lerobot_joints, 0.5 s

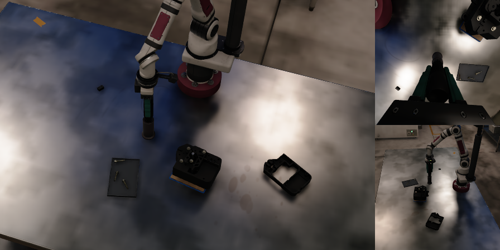R joints 19 15 122 -12 50 42, 302 -102 145, 1 1 -100, 97 26 1, 32. Camera 1371 277 1568, -59 -13 -80, -29 96 5
{"j1.pos": 19.1, "j2.pos": 14.7, "j3.pos": 122.4, "j4.pos": -12.2, "j5.pos": 49.9, "j6.pos": 41.9, "grip.pos": 40}

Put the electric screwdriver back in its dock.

{"j1.pos": 19.1, "j2.pos": 15.5, "j3.pos": 122.7, "j4.pos": -11.7, "j5.pos": 48.6, "j6.pos": 42.3, "grip.pos": 0}
